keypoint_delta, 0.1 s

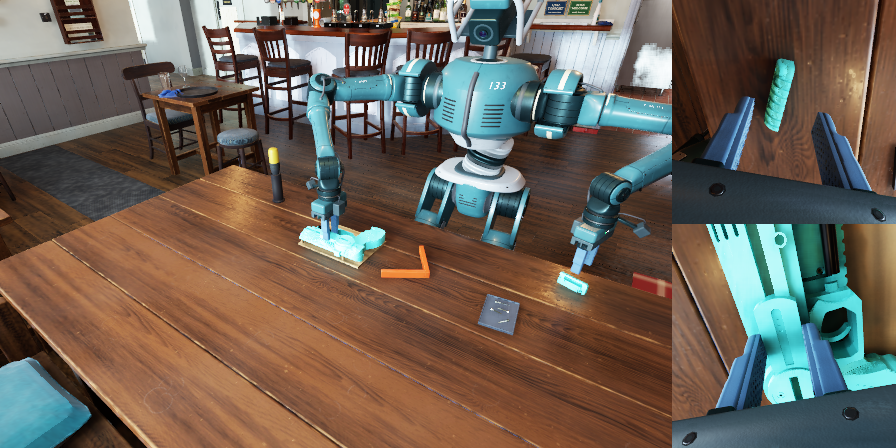R -32 622 1000, 0 100 -1, 59 0 81, 31. L 602 601 793, 0 100 0, -81 0 -59, 48. Base. Camera 1443, -1 51 86, 100 3 0

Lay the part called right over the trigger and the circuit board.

R500502502517500525481500476 L500500500 B500500500
